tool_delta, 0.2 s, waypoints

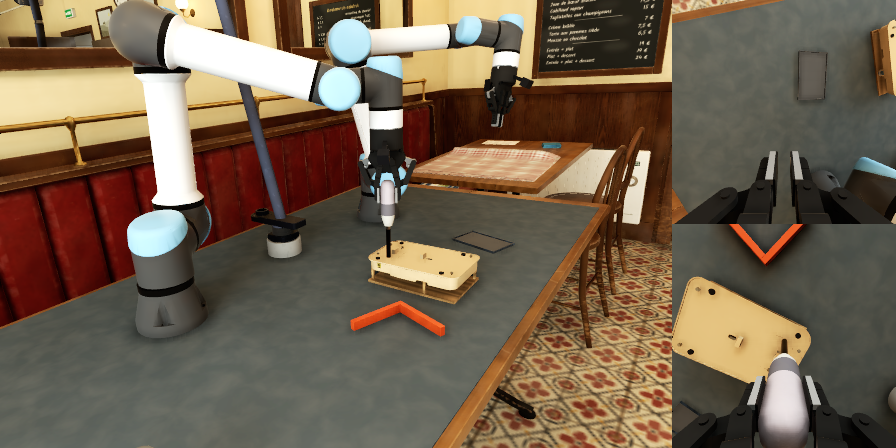R 103 273 1029, -1 100 0, -98 -1 19, 33. L 485 165 1425, -16 97 -20, -79 -25 -56, 11. Camera 1257, -2 32 95, 100 6 0

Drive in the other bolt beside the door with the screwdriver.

R500500505500500500490 L500500500
